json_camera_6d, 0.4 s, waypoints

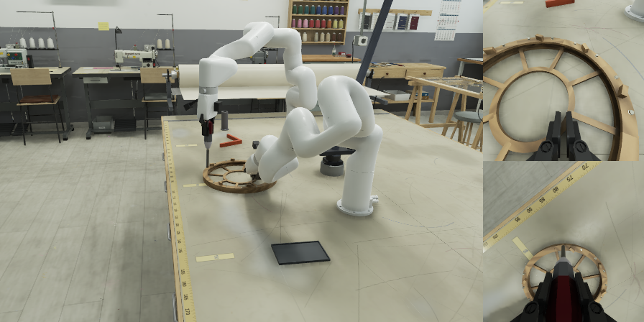R -139 -133 1613, -5 93 36, 38 -32 87, 32. L 56 53 1585, -16 41 90, 98 -5 20, 7. Camera 645, 2 -93 -35
{"right": {"position": [-0.139, -0.133, 1.613], "rotation": [-0.925, -0.174, 0.337, 0.377, -0.315, 0.871], "gripper": 0.032}, "left": {"position": [0.056, 0.053, 1.585], "rotation": [-0.125, -0.913, 0.389, 0.978, -0.048, 0.201], "gripper": 0.007}}

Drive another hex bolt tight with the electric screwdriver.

{"right": {"position": [-0.137, -0.127, 1.617], "rotation": [-0.925, -0.170, 0.341, 0.379, -0.325, 0.866], "gripper": 0.000}, "left": {"position": [0.056, 0.057, 1.586], "rotation": [-0.132, -0.909, 0.395, 0.978, -0.055, 0.201], "gripper": 0.008}}
